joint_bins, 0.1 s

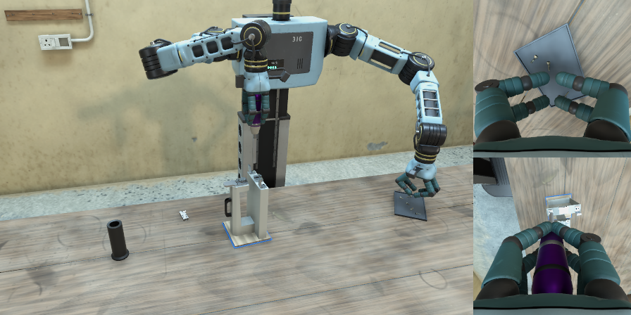R joints 86 51 -70 112 93 -106 61, 437 -191 348, 2 1 -100, 100 0 2, 0, tips 20 -6 129, 19 5 131, -19 10 129, -19 -11 130. L joints 61 57 -88 82 -102 65 -121, 485 344 50, 1 -2 -100, -85 -52 0, 6, tips 19 11 109, 19 -11 109, -19 -11 109, -19 11 109. Torso joints 755. Base. Camera 1327 -441 709, -87 19 -46, 22 98 0

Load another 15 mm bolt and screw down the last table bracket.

128 128 128 128 128 128 128 0 128 128 128 128 128 128 128 128 128 128 128 128 127 126 128 125 127 126 129 13 128 128 128 128 128 128 128 128 128 128 128 128 128 128 128 128
